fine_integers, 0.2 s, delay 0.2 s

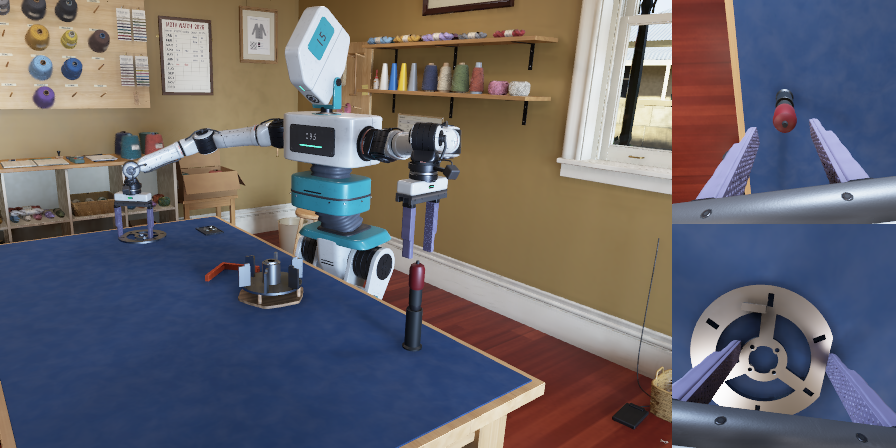R 430 -671 14, 0 0 -100, 60 -80 0, 110. L 459 621 247, 0 0 -100, 99 -12 0, 66. Base. Camera 1505 1232 622, -75 -61 -26, -64 77 3
42959,-67083,1361,29783,9859,9,10977,45935,62101,24717,23552,20772,-57,6573,0,0,0

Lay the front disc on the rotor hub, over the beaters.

42429,-65718,6004,29927,9525,-59,9975,45879,62190,24695,23544,20766,-50,6573,-2,2,-1
